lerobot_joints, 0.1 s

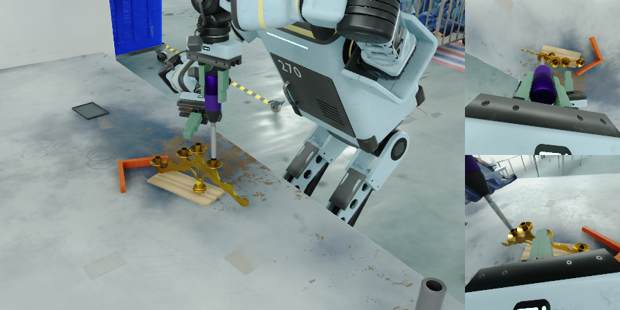R joints 78 30 -71 130 5 -61 53, 486 28 895, 72 61 -34, 65 -76 0, 0. L joints 155 32 -106 103 117 -87 -93, 477 133 1030, 1 0 -100, 35 -94 0, 36. Torso joints 352. Base. Camera 1000 1012 1442, -48 -73 -48, -84 54 1
{"right_j1.pos": 77.6, "right_j2.pos": 30.0, "right_j3.pos": -70.5, "right_j4.pos": 129.9, "right_j5.pos": 4.6, "right_j6.pos": -60.5, "right_j7.pos": 53.4, "right_grip.pos": 0, "left_j1.pos": 154.9, "left_j2.pos": 32.0, "left_j3.pos": -106.1, "left_j4.pos": 103.4, "left_j5.pos": 117.0, "left_j6.pos": -86.7, "left_j7.pos": -92.9, "left_grip.pos": 33, "t1.pos": 351.7, "forward.pos": 0.0, "left.pos": 0.0, "turn_left.pos": 0.0}

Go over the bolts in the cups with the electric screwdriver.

{"right_j1.pos": 77.8, "right_j2.pos": 29.9, "right_j3.pos": -70.4, "right_j4.pos": 130.1, "right_j5.pos": 4.8, "right_j6.pos": -60.8, "right_j7.pos": 53.4, "right_grip.pos": 0, "left_j1.pos": 154.1, "left_j2.pos": 32.3, "left_j3.pos": -104.7, "left_j4.pos": 103.5, "left_j5.pos": 116.4, "left_j6.pos": -87.6, "left_j7.pos": -92.6, "left_grip.pos": 0, "t1.pos": 350.2, "forward.pos": -0.2, "left.pos": 0.0, "turn_left.pos": 0.0}
